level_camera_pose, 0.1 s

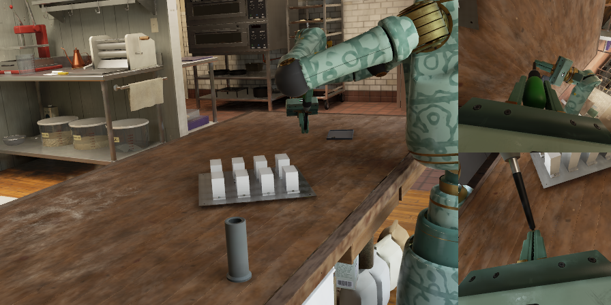R 236 394 1786, -1 71 -70, -100 0 2, 2. L 231 252 1669, 1 81 58, -7 -58 81, 34. Base. Camera 476, -2 25 97, 100 7 0
R559598696499571430400500502002 L558563667501581558493442581034 B500500500

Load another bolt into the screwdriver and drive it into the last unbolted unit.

R559598696499571430400500502000 L558563668500581559493441581001
